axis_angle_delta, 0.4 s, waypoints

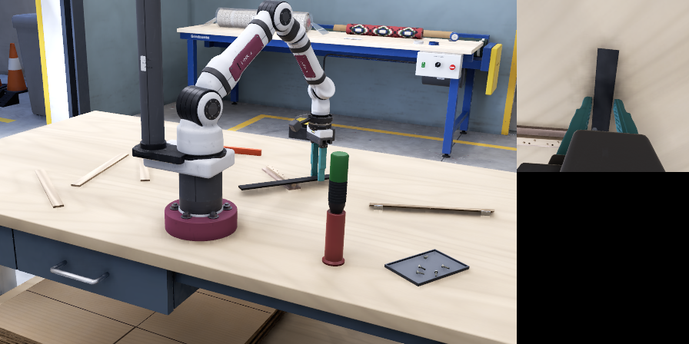R 414 -132 28, 0 -1 -100, -65 -76 1, 31. Camera -1171 -719 600, 85 42 -32, 44 -90 2

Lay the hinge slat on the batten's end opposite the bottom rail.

position: 0.0 -0.5 2.4; rotation: 0.94 -0.34 0.08 0.5
